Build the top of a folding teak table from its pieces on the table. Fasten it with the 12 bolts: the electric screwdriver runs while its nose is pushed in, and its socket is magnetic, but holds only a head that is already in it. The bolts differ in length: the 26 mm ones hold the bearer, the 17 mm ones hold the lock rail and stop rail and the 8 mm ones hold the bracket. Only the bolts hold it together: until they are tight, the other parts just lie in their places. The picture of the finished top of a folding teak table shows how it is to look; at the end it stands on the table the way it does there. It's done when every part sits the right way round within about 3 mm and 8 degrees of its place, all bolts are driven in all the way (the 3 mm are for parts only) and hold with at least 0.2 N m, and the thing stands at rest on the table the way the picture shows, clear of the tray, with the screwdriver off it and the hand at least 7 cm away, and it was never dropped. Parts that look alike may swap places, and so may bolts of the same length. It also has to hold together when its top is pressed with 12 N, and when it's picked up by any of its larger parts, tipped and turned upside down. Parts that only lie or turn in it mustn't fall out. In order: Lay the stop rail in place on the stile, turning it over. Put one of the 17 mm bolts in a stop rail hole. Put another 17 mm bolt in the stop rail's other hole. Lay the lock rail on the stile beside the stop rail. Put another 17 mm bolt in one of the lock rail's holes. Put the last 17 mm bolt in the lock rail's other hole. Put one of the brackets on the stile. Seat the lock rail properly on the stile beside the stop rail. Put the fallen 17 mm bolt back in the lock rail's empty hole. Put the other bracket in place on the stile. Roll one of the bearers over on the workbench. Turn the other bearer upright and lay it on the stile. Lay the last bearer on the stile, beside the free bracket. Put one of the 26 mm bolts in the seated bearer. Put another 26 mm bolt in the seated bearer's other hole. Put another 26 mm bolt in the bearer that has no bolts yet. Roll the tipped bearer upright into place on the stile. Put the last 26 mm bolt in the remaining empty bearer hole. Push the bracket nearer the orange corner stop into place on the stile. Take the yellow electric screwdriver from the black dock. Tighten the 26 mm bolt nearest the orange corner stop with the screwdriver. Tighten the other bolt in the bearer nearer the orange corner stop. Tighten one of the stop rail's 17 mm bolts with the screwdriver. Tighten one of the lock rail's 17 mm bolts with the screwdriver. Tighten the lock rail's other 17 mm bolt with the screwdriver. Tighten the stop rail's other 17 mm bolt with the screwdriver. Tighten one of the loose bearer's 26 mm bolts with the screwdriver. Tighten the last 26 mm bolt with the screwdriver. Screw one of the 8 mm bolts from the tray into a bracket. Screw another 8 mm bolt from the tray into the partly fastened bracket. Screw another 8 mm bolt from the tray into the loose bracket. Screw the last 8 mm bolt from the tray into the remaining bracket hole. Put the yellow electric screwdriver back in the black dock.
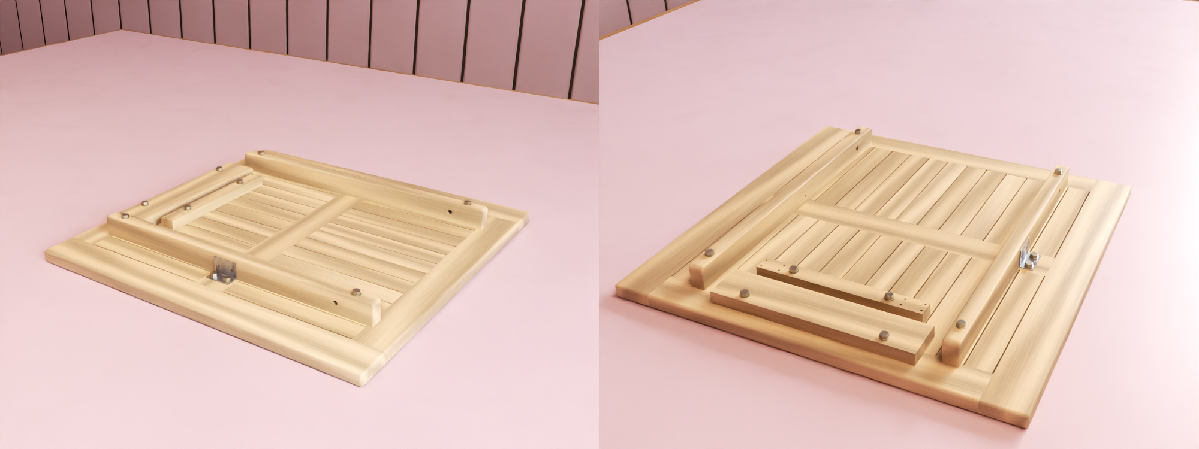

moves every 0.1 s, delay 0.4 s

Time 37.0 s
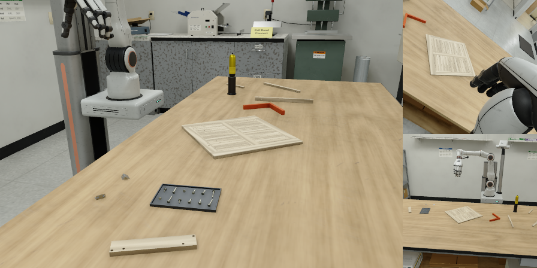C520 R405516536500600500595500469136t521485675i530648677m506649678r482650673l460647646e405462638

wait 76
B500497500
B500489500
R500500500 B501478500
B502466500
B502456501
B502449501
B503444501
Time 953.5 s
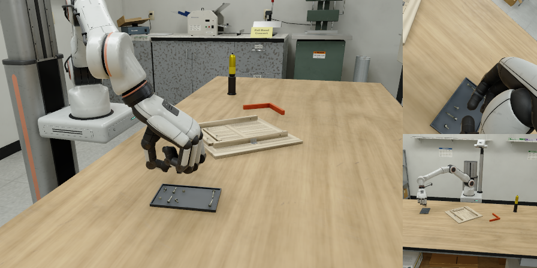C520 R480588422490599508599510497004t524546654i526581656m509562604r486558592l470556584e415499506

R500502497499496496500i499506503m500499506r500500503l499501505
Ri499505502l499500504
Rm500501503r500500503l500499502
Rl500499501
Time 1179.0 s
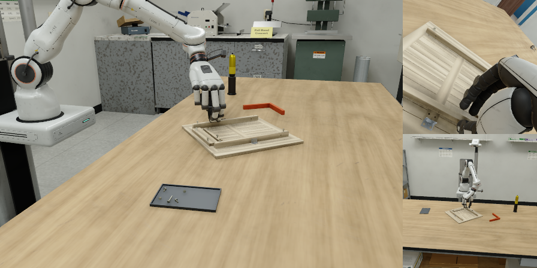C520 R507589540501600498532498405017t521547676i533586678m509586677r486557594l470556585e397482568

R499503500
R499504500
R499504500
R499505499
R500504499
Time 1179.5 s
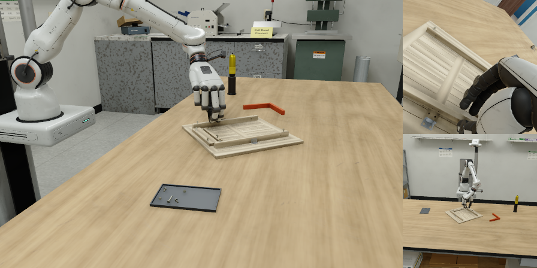C520 R507590540501600498532498405017t521547676i533586678m509586677r486557594l470556585e397483568

R500504500
R499504500
hold
hold
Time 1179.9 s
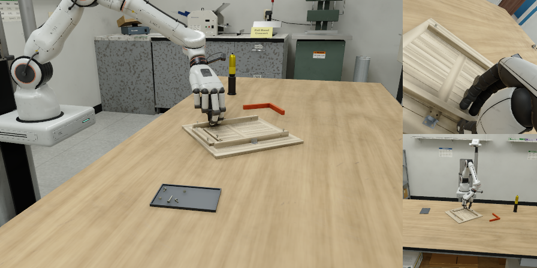C520 R507592540501600498532498405017t521547676i533586678m509586677r486557594l470556585e398483568

hold
hold
hold
hold
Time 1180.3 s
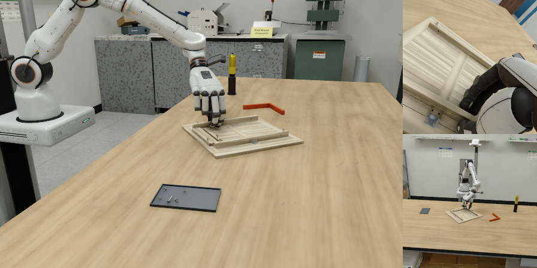C520 R507594540501600498532498405017t521547676i533586678m509586677r486557594l470556585e399484568

hold
R499499500
hold
R498499501
R498499501
R499499501
R499499501
R498499501
hold
R499499501
R499499501
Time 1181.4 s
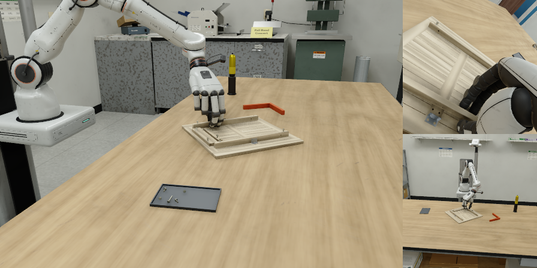C520 R507594541501600498532498405017t521547676i533586678m509586677r486557594l470556585e398484568

hold
hold
hold
hold
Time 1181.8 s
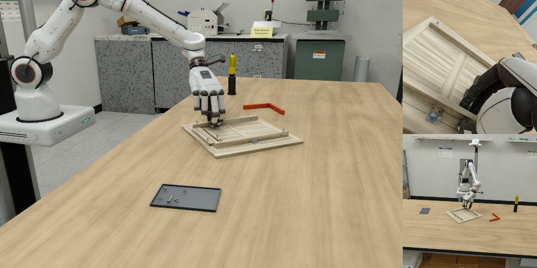C520 R507594541501600498532498405017t521547676i533586678m509586677r486557594l470556585e398484568

hold
hold
hold
R499499499
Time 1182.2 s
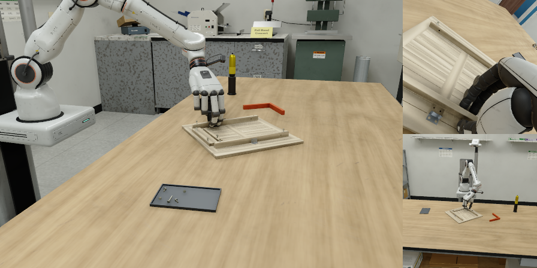C520 R507594542501600498532498405017t521547676i533586678m509586677r486557594l470556585e398484569

hold
R499498498
R500497498
R500495498
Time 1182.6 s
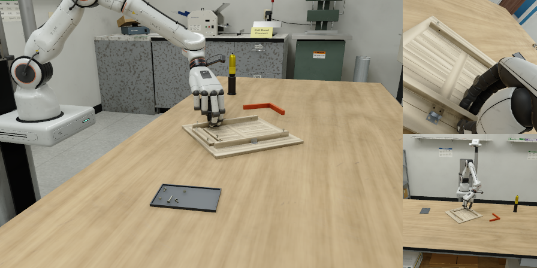C520 R507594542501600498532498405017t521547676i533586678m509586677r486557594l470556585e398484569

R499493499
R499491499
R499489500
R499487499
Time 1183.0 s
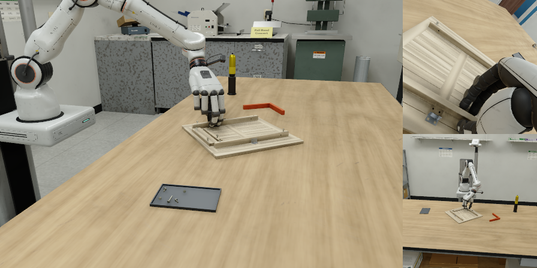C520 R507594541501600498532498405017t521547676i533586678m509586677r486557594l470556585e398484568

R497486498
R494487496
R488488493
R483489489
